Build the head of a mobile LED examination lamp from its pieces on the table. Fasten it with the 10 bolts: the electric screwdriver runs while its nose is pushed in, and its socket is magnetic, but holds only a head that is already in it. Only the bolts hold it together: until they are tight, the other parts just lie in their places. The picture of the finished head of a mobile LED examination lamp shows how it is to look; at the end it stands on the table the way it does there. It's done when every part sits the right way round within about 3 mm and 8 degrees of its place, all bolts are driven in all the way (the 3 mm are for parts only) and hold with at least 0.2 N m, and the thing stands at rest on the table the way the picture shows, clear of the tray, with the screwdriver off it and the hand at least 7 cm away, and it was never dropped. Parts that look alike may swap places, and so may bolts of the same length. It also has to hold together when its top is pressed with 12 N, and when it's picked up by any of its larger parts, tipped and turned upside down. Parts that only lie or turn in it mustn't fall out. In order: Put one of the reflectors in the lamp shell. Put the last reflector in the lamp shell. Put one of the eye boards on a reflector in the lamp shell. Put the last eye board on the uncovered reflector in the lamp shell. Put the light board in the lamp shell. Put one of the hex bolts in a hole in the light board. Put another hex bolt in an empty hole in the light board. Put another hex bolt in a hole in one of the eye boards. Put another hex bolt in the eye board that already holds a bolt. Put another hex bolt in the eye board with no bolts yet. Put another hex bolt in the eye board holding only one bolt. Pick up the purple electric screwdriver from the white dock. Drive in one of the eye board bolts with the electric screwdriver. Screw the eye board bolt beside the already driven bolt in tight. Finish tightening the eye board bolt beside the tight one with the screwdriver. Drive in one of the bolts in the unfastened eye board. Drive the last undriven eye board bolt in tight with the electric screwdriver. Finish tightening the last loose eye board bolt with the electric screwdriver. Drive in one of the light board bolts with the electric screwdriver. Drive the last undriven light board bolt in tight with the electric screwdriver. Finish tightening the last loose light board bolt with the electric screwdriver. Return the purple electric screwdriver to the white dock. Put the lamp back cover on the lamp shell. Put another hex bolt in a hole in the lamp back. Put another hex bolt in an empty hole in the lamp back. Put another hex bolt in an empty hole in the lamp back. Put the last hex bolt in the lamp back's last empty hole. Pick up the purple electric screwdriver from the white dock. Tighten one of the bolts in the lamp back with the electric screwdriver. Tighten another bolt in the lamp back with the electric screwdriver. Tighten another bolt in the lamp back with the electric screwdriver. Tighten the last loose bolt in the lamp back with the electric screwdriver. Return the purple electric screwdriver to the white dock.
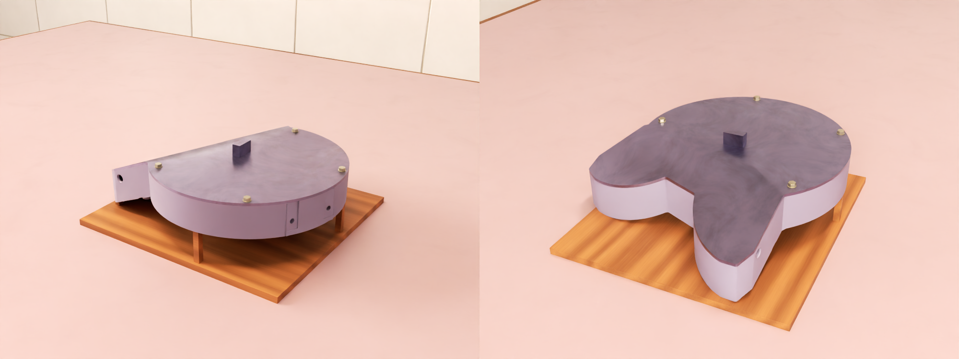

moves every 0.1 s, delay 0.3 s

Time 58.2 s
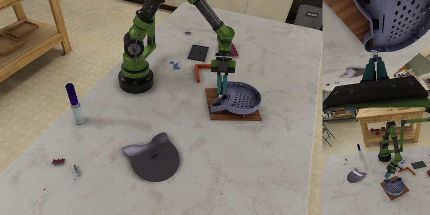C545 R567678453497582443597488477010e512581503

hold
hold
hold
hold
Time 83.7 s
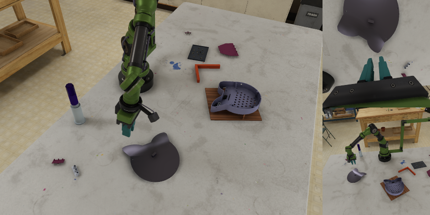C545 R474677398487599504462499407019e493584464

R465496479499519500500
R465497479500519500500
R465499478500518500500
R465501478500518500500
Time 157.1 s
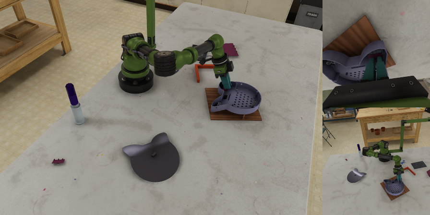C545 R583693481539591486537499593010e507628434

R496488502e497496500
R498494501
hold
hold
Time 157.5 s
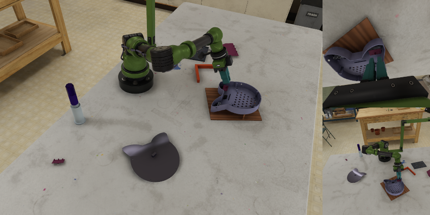C545 R580685482539591486537499593010e505623434

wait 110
R499497500501500503500
R498492501503500509500
R497489501504500513500
R496488501505500514500
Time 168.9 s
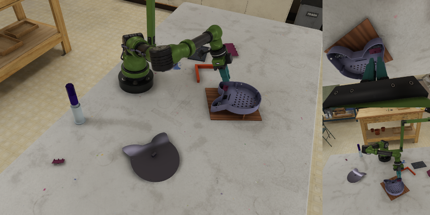C545 R580684482539591486537499593010e505623434

R496488501505500514500
R496488501505500514500
R497489501505500513500e510496508
R497490501504500512500
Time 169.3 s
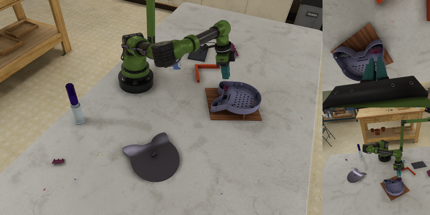C545 R579680483523597491537500593010e507620437

R498493501503500508500
hold
R500500500500500501500
R500500500
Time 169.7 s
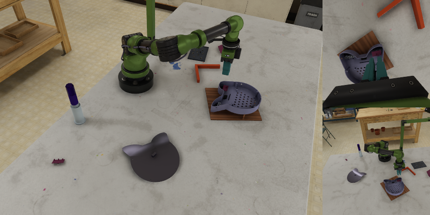C545 R577675483503600499537500593010e511617440

hold
hold
hold
hold
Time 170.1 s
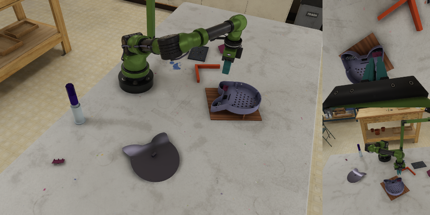C545 R577674483500600500537500593010e512616441

hold
Re497488505
Re494474512
Re492469517
R500500500e493469520
Re494470522
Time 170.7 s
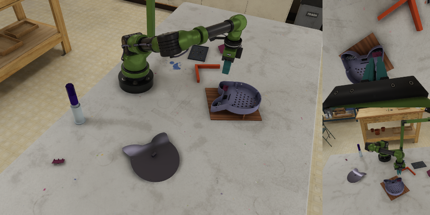C545 R577674483500600500537500593010e511614442

Re494471525
Re495473526
R500500500e497476527
Re498479528
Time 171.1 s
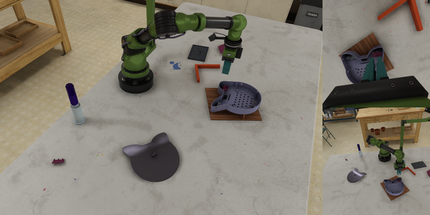C545 R577674483500600500537500593010e508601450

Re498481528
Re499484528
Re500486527
Re501489526
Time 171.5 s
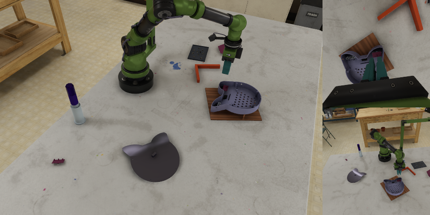C545 R577674483500600500537500593010e507590462

Re501491525
Re502492524
Re502494521
hold
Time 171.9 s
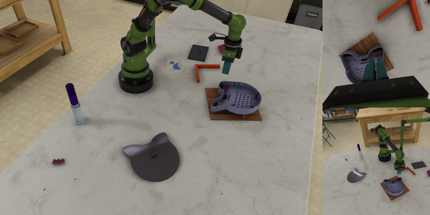C545 R577674483500600500537500593010e507584474

hold
hold
R500500500
hold
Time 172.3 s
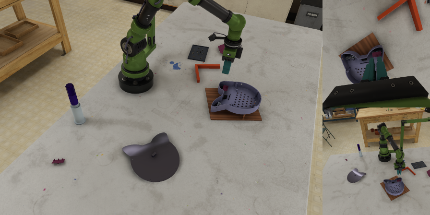C545 R577674483500600500537500593010e507581482

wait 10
R498500498
R490499494500502500500
R481499488500504500538
R473500482500505500500
R467500476500506500500
R462499471500508500500
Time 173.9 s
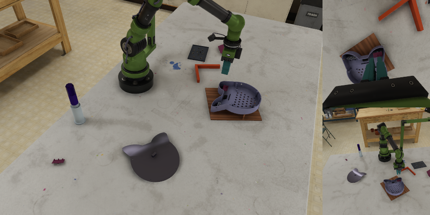C545 R575674482500600500538500592010e506581482

R459498468500509501500
R460499466500509501500
R463500465500509500500
R466500464500510500500
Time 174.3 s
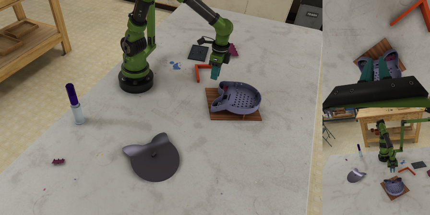C545 R561673472501600500547500588025e495576485

R466499463500510501500
R466500462500509501500
R466501462500509500500
R464501463499510500500
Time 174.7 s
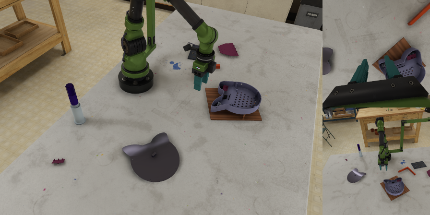C545 R544673457501600500559499581048e487574489

R461501466499510501500
R458500469500510501500
R455499472500509500500
R453498476500509500500
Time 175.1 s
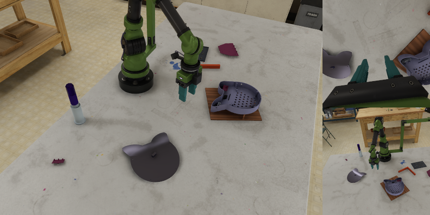C545 R531673442501600500569499572048e484574488

R451499480500508501500
R449499482499508501500
R448500483499507500500
R449500485500507500500
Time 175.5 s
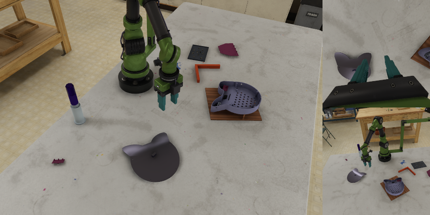C545 R509673428501600500580499560048e480573487

R450499486500507501500e498501493
R451498486500507501500
R451498485500507500500
R450498482500508500500e500505481
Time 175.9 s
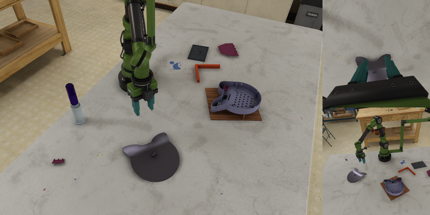C545 R486673421501600500586499551048e477573486

R453499479500508501500
R454500476500508501500e503510470
R452501476500509500500e504514465
R455500475500509500500e505517462
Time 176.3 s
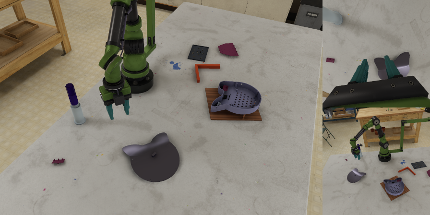C545 R467672416501600500591499542048e476575480

R456500474499509501500e504521460
R456501473499509501500e501526459
R456502473499508501500e496531458
R457504473500508500500e492536458
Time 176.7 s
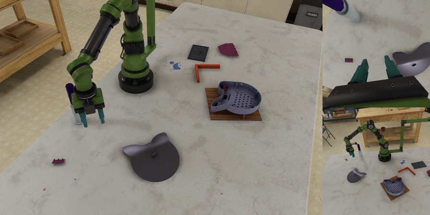C545 R444672404501600501596499528048e478581465

R459509475500508500500e487539461
R465517479499507500500e486539467
R474524484499506500500e489536474
R485528491e497531480
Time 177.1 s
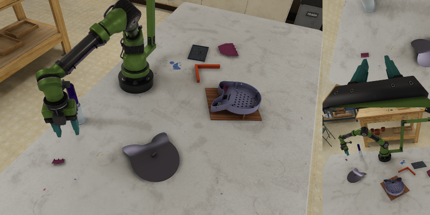C545 R424673392500600500599499516048e476595446

R494528497e505525485
R498523499e508520489
R499517499500501501500
R500509500
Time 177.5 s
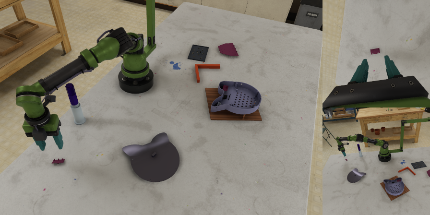C545 R412682385501600500600499508048e471611434

hold
hold
hold
hold
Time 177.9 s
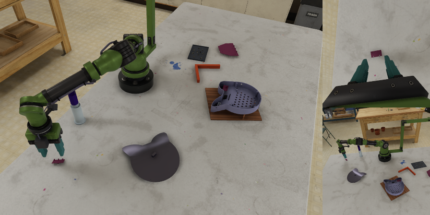C545 R412690385500600500600500507048e473617431

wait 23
R500504500
R499513500e501508496
R499520501e503514494
R500522501e505517493
R501521500499500500500
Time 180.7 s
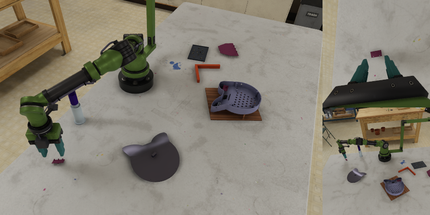C545 R412690385500600500600500507048e473617430

R501518500e503512496
R500513500
R500508500
R499504500
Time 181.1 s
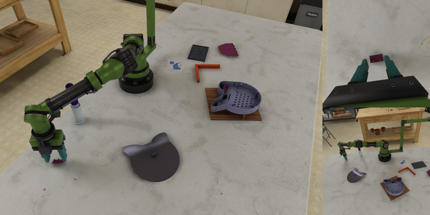C545 R412699385500600500600500507048e474623428

hold
R500500500
hold
hold
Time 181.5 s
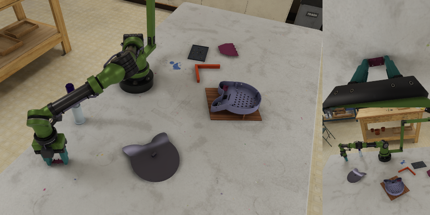C545 R412703385500600499600500507048e475626427

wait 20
R500500500500500500489
hold
hold
hold
hold
R500500500500500500496
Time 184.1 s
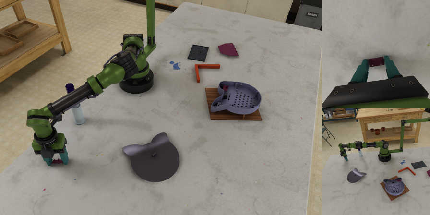C545 R412703385500600499600500507047e475626427

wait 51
R500498500
R500490500
R501481500
R503474500500501500500
R508472501500503500500
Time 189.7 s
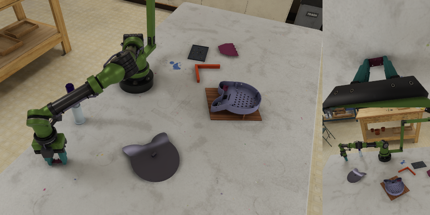C545 R412703385500600499600500507039e475626427

R520477505500508500500
R533484509501512500500e534489508
R539492511501515500500
R541498512500517500500
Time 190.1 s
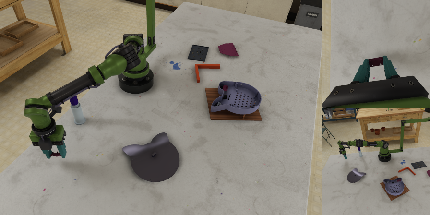C545 R415692386500600499600500503039e476620429

R541500511500517499500
R542500510501516499500e538502512
R542501510501516500500
R539505509500516500500
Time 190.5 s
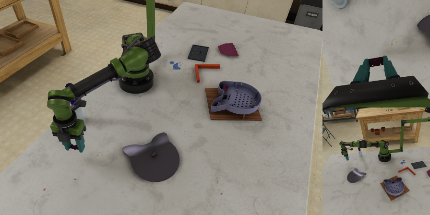C545 R432689390500600499598500480039e493616433

R530514507500512500500
R520521505501508500500
R510524502500504499500e510517498
R504523501500502499500
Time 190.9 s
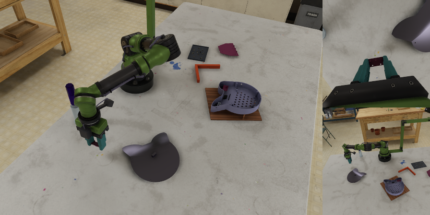C545 R449690394500600499590500457039e510617439

R501518500
R501513500
R500509500
R500506500
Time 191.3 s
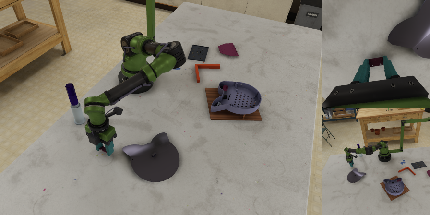C545 R453700395500600500587500452039e515623439

hold
hold
hold
hold
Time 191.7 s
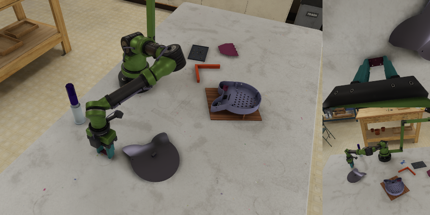C545 R453704395500600500588499452039e515626438

hold
hold
hold
hold
hold
R500501500500500500514
R500501500500500500508
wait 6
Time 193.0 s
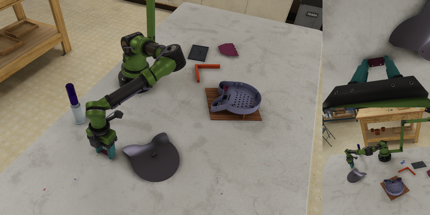C545 R453704395500600500588499452047e515626438

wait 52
R500494500
R500485501500500500504
R499476499501500500500
R498469496503500499500e491485501
R493468486506500497500
R487473476509500495500
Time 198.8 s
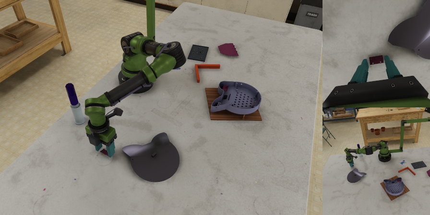C545 R453699395500600500588500452050e515624439

R487481477511500494500
R492489486514500492500
R496494492515500491500
R497496494515500492500
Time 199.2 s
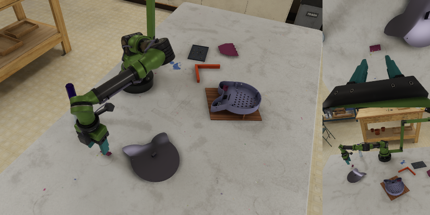C545 R449687388506599510588500452051e505618436

R498498496515499492500
R499501498515500491500
R501509503512501493500
R505517508508500495500
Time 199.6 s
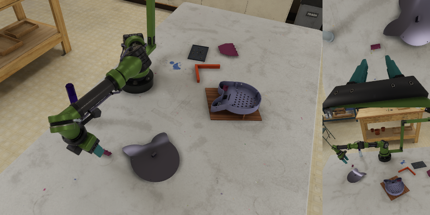C545 R448684385516594530588500452051e485621429

R507519510504500497500
R505516510
R503510506e512503499
hold
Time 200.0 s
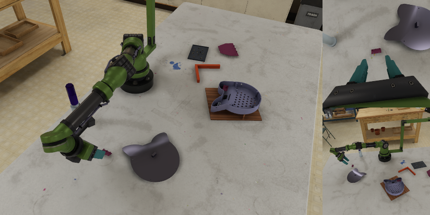C545 R448689387526584547588499452051e472629426

hold
hold
hold
hold
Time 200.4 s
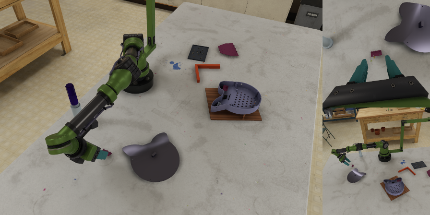C545 R450692389527584547588499452051e476630426

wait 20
R501501501
R503505505
R505510509
R506514510
R505515509
R504514506
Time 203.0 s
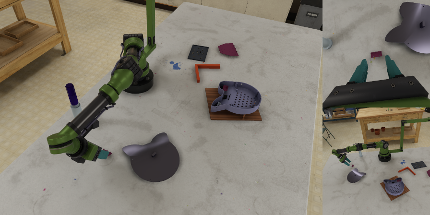C545 R450693390527584547587499452051e478630426

R503512504
R501508502
R501505501
R501503501
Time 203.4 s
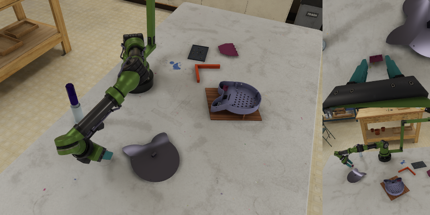C545 R452699393527584547587499452051e483631426

R500503501
hold
R500503501501500500500
hold
hold
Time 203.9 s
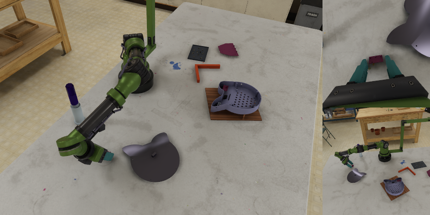C545 R453702394526584547588499452051e484632426

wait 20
R500502501
R500501502
R500500502
hold
hold
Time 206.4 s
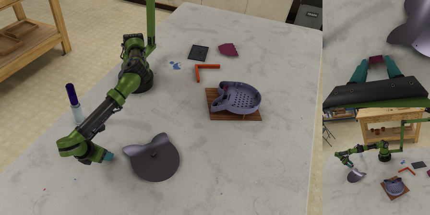C545 R453702394526584547588500452051e484632426

R500500500500500500497
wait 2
R500500500500500500509
R500500500500500500497
hold
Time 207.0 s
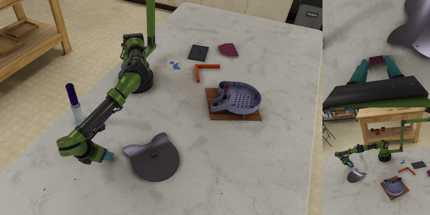C545 R453702394526584548588500452050e484632426

hold
hold
R500500500500500500497
hold
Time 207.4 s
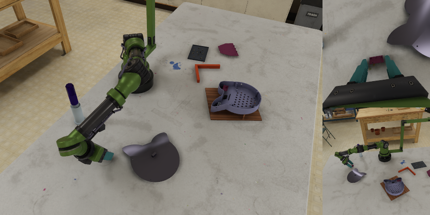C545 R453702394526584548588500452048e484632426

R500500500500500500497
hold
R500500500500500500497
hold
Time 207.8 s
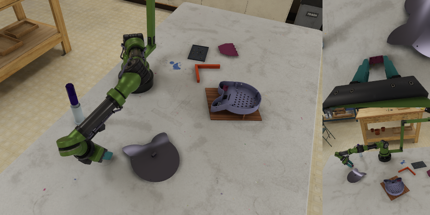C545 R453702394526584548588500452040e484632426

hold
R500500500500500500496
R500500500500500500509
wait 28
R501495500499500500500
R502487500
R501485499494499502500e514488505
R500489499488498505500
R500493499485498506500
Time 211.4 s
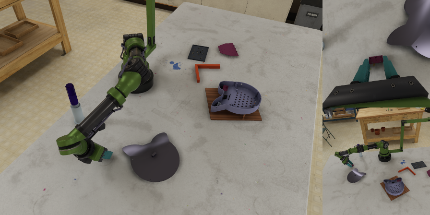C545 R453700394526584547588500452040e484631426

R500496500485498506500
R499498499485498507500
R499499499485498507500
R500499499485497507500e528496513
